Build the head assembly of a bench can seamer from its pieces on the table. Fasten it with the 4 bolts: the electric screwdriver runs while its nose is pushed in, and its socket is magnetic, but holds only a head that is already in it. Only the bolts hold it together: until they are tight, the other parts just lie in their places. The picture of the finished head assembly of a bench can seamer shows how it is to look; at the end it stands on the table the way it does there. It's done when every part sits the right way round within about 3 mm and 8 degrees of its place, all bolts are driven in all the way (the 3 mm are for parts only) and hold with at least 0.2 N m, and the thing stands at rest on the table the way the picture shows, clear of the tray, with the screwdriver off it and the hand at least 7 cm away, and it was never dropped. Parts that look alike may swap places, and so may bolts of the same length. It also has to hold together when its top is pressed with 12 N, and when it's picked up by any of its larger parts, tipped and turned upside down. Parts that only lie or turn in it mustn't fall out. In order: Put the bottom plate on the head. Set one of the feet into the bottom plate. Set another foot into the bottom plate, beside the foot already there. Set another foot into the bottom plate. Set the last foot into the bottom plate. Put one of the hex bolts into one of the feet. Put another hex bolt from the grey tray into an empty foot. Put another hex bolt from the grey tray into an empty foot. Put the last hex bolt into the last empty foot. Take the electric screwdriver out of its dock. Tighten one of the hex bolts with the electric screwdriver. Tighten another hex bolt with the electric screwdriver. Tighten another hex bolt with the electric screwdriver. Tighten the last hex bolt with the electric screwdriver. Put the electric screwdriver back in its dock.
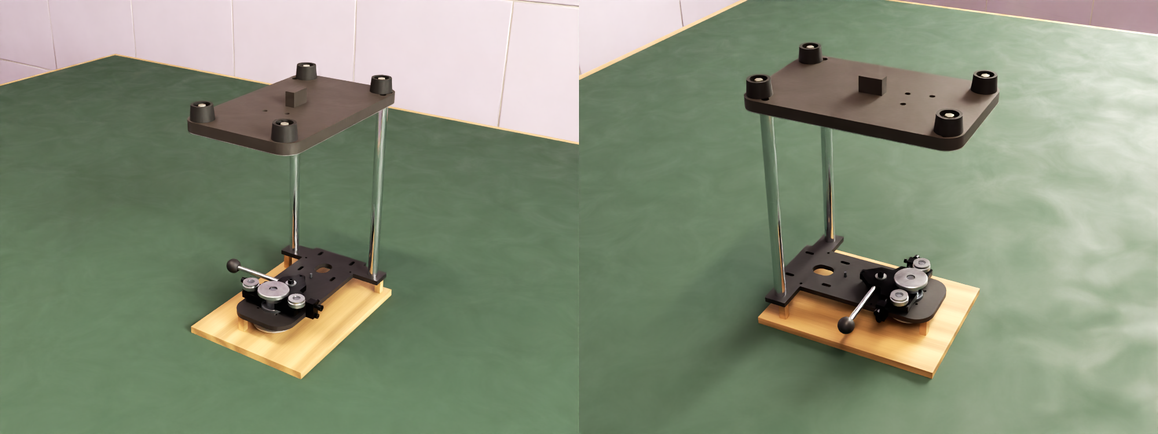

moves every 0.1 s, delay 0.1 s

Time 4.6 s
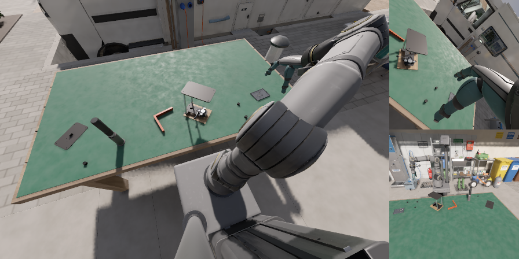C560 R573580351499600501470499595080t513490603i518589604m503589605e527540274 E482560

R500500501
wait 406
B500504500
B501513500
B503525500
B504537500
B505547500
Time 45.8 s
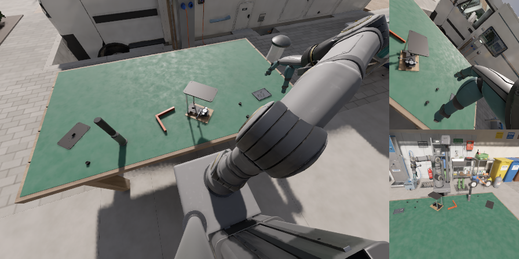C560 R575584347499600501470499595080t513490603i518589604m503589605e529545270 E482560

B506555499
B507561499
B507565500
B507567500
B508567499
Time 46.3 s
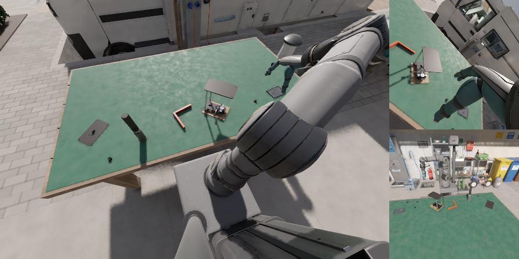C560 R576582348499600501469499595080t513490603i518589604m503589605e532543271 E482560

B507564499
B506558500
B505550500
B505541500
B504530500
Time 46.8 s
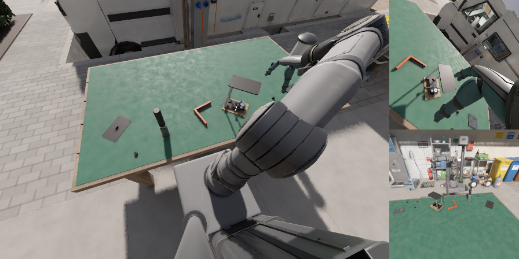C560 R573582345500600501470499596080t513490603i518589604m503589605e527543268 E482560

B502519500
hold
hold
hold
hold
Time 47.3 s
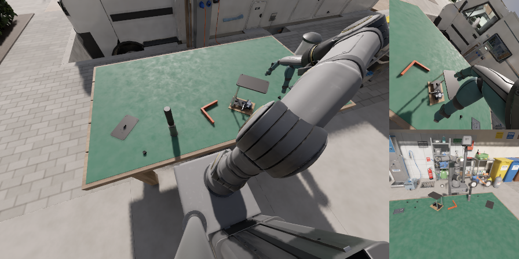C560 R576581349500600501470499595080t513490603i518589604m503589605e530542272 E482560

hold
hold
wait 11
E505499
E525493
E551486
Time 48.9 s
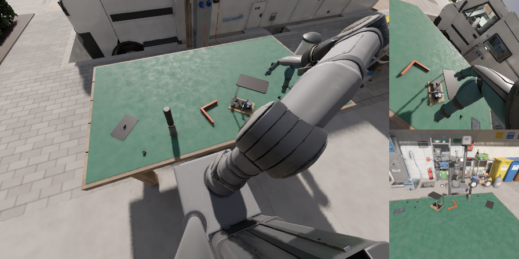C560 R575583348499600501470499595080t513490603i518589604m503589605e529544271 E482560

E571480
E569481
E548486
hold
hold
